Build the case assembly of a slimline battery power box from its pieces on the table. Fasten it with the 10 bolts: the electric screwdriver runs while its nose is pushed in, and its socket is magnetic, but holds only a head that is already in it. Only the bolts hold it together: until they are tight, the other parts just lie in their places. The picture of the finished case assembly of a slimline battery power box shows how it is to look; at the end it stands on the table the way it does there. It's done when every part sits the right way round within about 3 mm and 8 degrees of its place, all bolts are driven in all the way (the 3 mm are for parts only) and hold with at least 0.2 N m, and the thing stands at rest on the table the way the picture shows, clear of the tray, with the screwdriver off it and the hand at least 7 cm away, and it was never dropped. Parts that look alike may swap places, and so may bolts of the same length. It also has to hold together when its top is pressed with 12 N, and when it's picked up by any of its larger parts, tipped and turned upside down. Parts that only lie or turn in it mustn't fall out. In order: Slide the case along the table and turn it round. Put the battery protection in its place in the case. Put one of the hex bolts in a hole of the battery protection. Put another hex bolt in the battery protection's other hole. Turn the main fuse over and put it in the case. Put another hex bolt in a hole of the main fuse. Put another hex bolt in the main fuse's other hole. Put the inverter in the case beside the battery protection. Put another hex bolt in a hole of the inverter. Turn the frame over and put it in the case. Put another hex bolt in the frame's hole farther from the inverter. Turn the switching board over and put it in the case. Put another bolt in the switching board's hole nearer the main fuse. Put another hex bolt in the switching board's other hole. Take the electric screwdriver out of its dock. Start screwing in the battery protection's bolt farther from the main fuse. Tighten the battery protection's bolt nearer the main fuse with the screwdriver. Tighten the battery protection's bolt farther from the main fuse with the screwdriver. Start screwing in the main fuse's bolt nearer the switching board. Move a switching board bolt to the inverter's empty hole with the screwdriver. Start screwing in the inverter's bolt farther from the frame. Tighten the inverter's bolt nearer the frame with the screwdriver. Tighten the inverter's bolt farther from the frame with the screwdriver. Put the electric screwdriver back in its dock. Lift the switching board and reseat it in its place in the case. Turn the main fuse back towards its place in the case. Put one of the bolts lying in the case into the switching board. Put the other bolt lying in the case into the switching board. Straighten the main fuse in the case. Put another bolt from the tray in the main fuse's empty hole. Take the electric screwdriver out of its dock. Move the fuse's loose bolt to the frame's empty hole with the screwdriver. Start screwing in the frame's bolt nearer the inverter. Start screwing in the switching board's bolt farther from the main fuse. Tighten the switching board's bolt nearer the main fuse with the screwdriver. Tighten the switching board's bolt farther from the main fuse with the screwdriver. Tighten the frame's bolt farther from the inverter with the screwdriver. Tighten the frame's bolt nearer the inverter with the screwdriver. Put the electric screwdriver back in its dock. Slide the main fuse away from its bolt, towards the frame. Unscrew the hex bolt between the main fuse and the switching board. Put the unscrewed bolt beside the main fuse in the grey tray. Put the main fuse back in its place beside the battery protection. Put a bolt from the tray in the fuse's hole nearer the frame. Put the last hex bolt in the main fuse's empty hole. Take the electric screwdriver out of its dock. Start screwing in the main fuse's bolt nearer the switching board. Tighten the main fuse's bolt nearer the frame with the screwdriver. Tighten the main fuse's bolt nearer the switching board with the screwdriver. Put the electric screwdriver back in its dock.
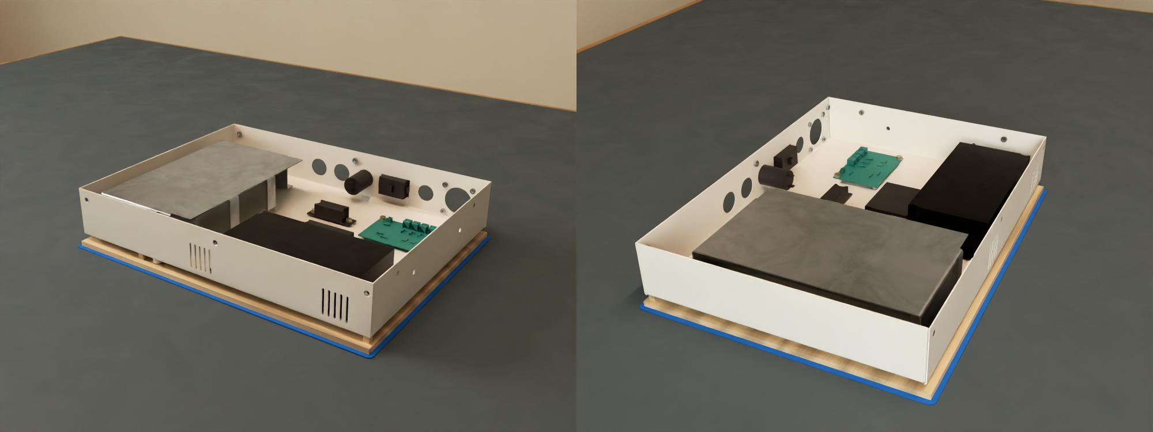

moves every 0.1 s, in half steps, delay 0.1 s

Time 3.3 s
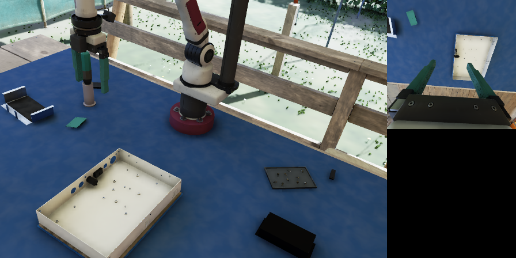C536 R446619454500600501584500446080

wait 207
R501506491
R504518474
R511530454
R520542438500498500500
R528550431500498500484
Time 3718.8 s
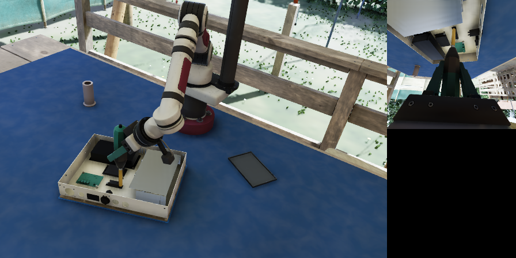C536 R463661437445576534448500415034

hold
hold
hold
hold
hold
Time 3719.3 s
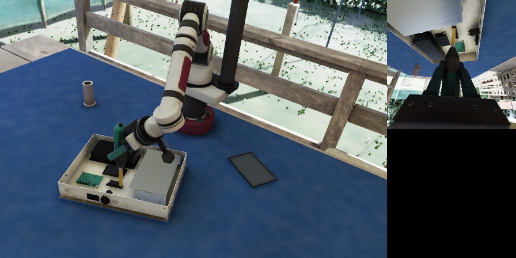C536 R463661437445576534448500415034

hold
hold
hold
hold
hold
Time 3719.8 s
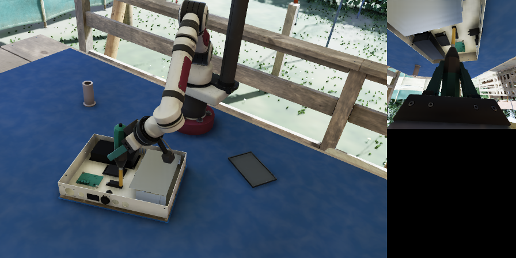C536 R463661437445576534448500415034

hold
hold
hold
hold
hold
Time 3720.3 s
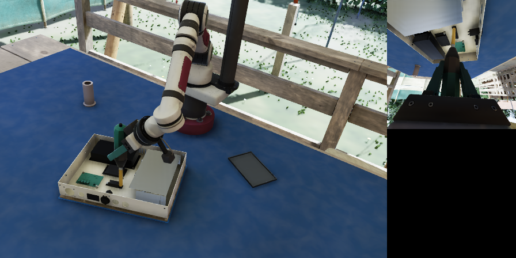C536 R463661437445576534448500415034

hold
hold
hold
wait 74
R500500500
hold
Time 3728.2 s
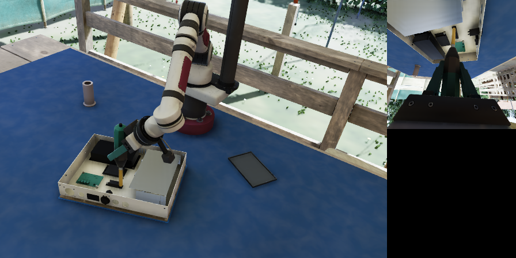C536 R463661437445576534448500415034

R500500500
R500498500
R500496500
hold
R500494500
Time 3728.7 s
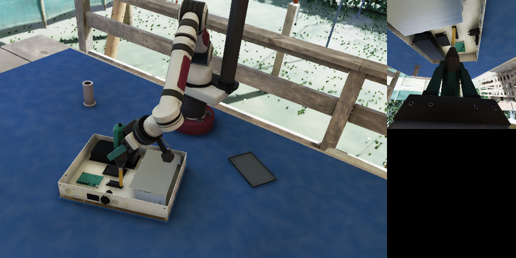C536 R463661437446577533448500415034

hold
hold
hold
hold
hold
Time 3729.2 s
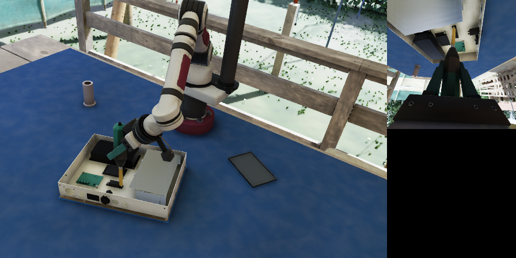C536 R463660437446577533448500415034

hold
hold
hold
R500488500
R500476500
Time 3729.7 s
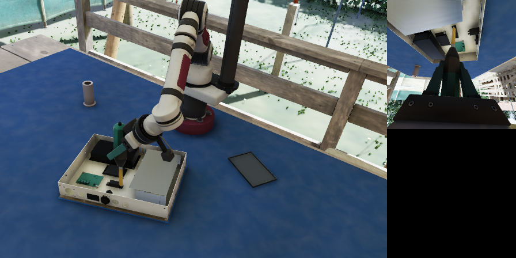C536 R463660437446577533448500415034

R501472498
R501474498
R501484498
R500494500502498501500
hold
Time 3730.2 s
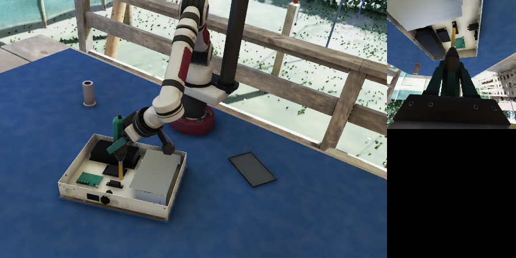C536 R463655437446577533448500415034

R500498500500500500500
hold
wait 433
R497492500
R490480503
R475476504
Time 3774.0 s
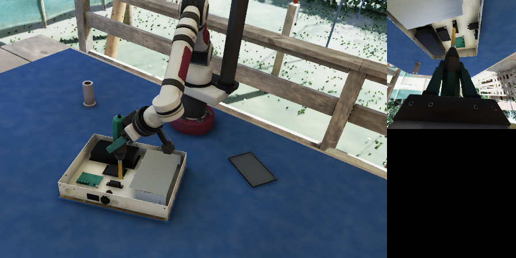C536 R462654437445577533448500415034

R455486507498500499500
R453502508
R469514505
R484516501
R494510501
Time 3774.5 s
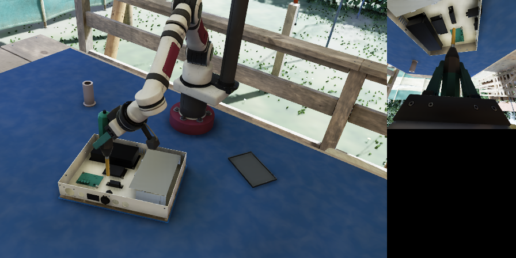C536 R453653438446577533448500415034

R500504500
hold
hold
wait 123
R500502500
R499512502
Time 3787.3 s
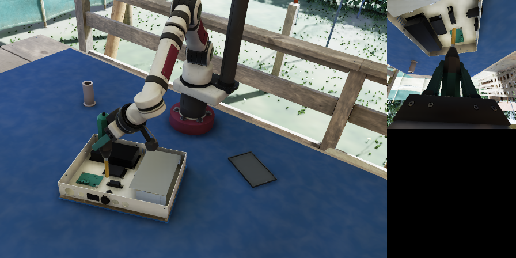C536 R453655438446577533448500415034

R500520503
R499520502
R500516500
R502510501
R503504500
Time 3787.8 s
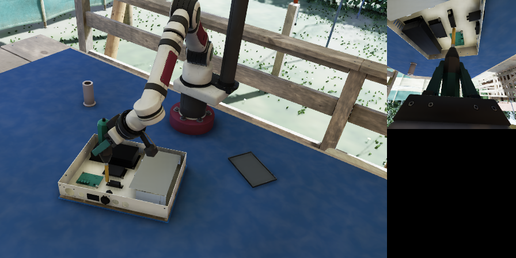C536 R453660439446577533448500415034

hold
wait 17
R503498500
hold
hold
hold
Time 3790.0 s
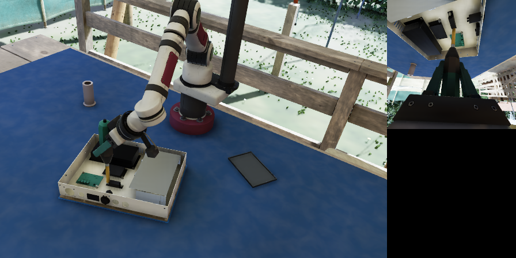C536 R453660439446577533448500415034

hold
hold
hold
hold
hold
hold
hold
R498500499
hold
R501498498
hold
hold
R500498500
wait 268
R500500500
R502502501
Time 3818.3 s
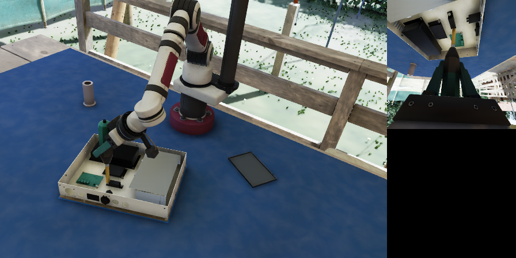C536 R453660439446577533448500415034

R502506501
R500508500
R500510500
hold
R499504502499500502500
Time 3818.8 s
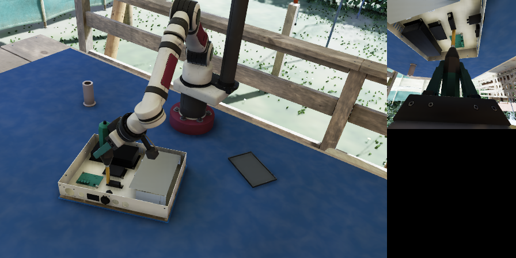C536 R453661439446578533448500414034

hold
R500500500
R500498500
R500498500
hold
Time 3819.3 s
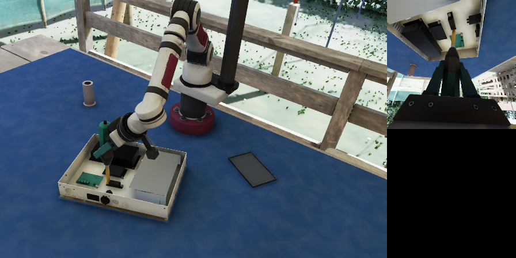C536 R453661439445577533448500414034

hold
hold
hold
hold
hold
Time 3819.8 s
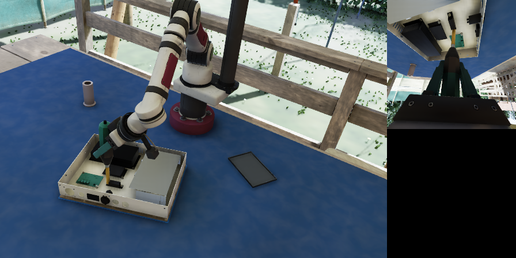C536 R453661439446577533448500415034

hold
hold
hold
hold
hold
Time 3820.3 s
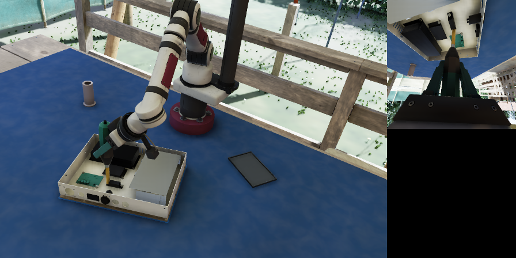C536 R453661439446577533448500414034

hold
hold
hold
hold
hold
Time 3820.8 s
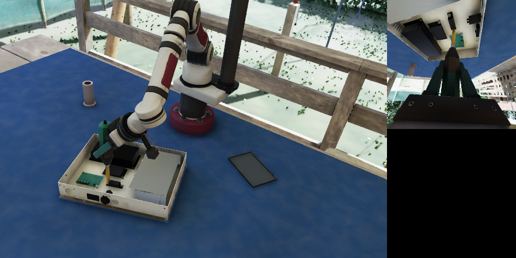C536 R453661439446577533448500414034

hold
hold
hold
hold
hold
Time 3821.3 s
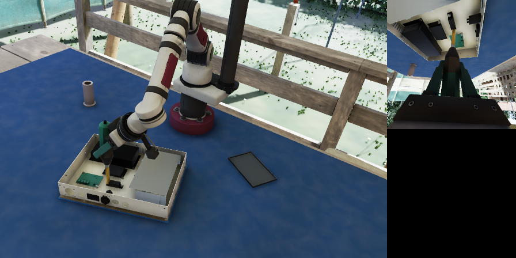C536 R453661439446577533448500414034

hold
hold
hold
hold
hold
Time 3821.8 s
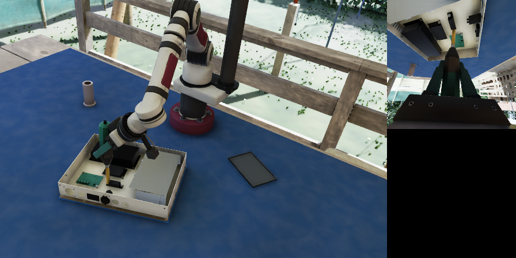C536 R453661439446577533448500414034

hold
hold
hold
hold
hold
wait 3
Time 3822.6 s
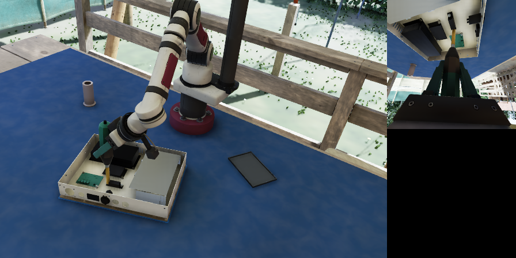C536 R453661439446577533448500414034

hold
hold
hold
hold
hold
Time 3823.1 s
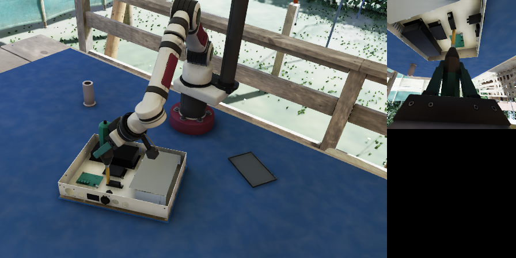C536 R453661439446577533448500414034

hold
hold
hold
hold
hold
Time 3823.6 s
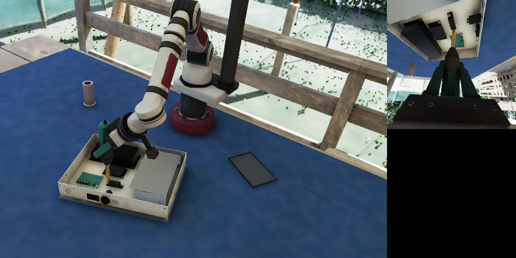C536 R453661439446577533448500414034

hold
hold
hold
hold
hold
hold
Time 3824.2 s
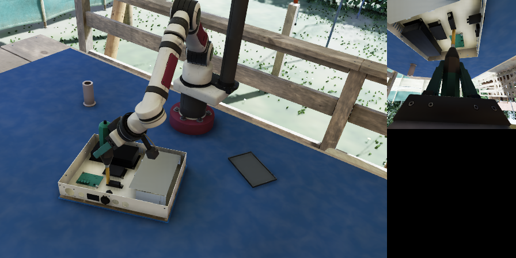C536 R453661439446577533448500414034

hold
hold
hold
hold
hold
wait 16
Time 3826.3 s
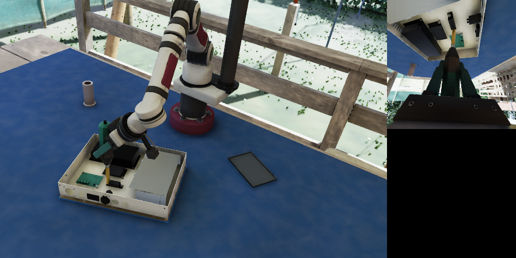C536 R453661439446577533448500414034

hold
hold
hold
hold
hold
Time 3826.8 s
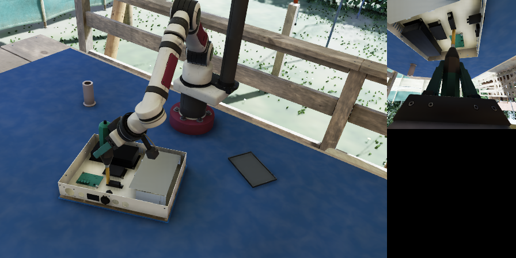C536 R453661439446577533448500414034

hold
hold
hold
hold
hold
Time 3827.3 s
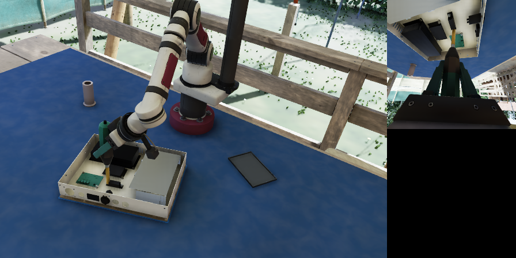C536 R453661439446577533448500414034

hold
hold
hold
hold
hold
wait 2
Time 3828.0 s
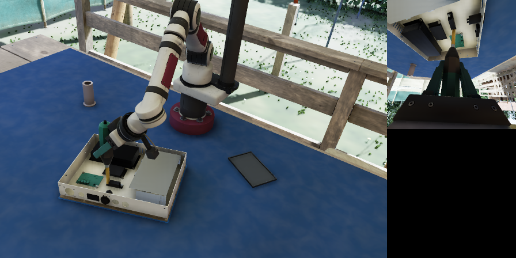C536 R453661439446577533448500414034

hold
hold
hold
hold
hold
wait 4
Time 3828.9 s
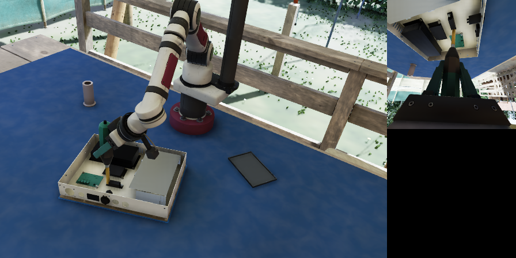C536 R453661439446577533448500414034

hold
hold
hold
hold
hold
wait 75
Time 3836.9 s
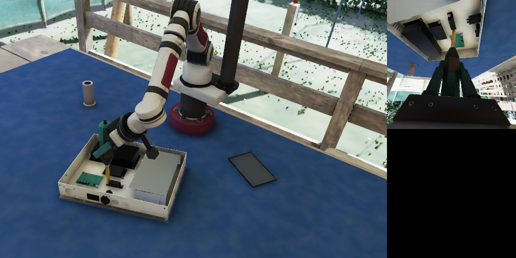C536 R453661439446577533448500414034

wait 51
R500498500
R501496498
hold
hold
hold
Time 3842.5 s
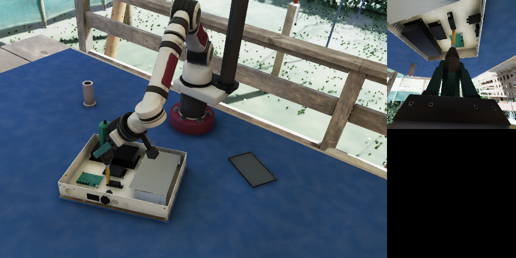C536 R453661439446577533448500414034

hold
hold
hold
hold
hold
